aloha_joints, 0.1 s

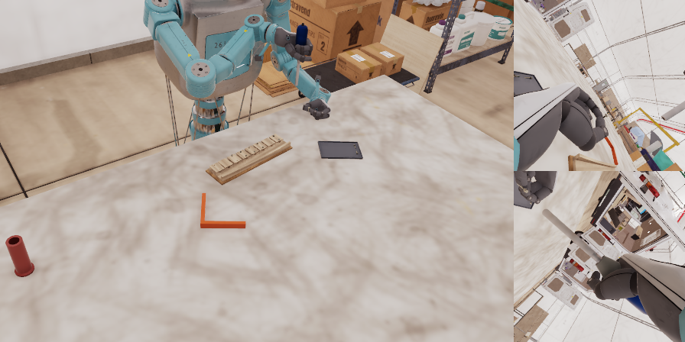R joints 79 7 -79 124 -13 -91 -17, 498 62 357, 97 -25 -2, 25 97 1, 0, tips 37 63 103, 20 34 73, 6 33 72. L joints 6 15 -7 93 125 -42 -10, 484 110 126, 9 -97 24, -100 -9 -2, 0, tips 17 -40 107, 19 -53 108, 6 -44 69. Torso joints 259. Base. Camera 1548 -922 1060, -61 47 -64, 57 82 6
[0.097, 0.254, -0.117, 1.628, 2.175, -0.729, -0.170, 0.00, 0.017, -0.040, 0.107, 0.019, -0.053, 0.108, 0.006, -0.044, 0.069, 1.374, 0.116, -1.383, 2.169, -0.229, -1.587, -0.296, 0.00, 0.037, 0.063, 0.103, 0.020, 0.034, 0.073, 0.006, 0.033, 0.072, 0.259, 0.000, 0.000, 0.000]

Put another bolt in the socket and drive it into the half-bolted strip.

[0.096, 0.254, -0.117, 1.628, 2.175, -0.730, -0.170, 0.00, 0.017, -0.041, 0.106, 0.019, -0.052, 0.107, 0.006, -0.044, 0.069, 1.388, 0.186, -1.351, 2.244, -0.183, -1.599, -0.304, 0.00, 0.035, 0.066, 0.102, 0.022, 0.047, 0.057, 0.005, 0.044, 0.057, 0.259, 0.000, 0.000, 0.000]
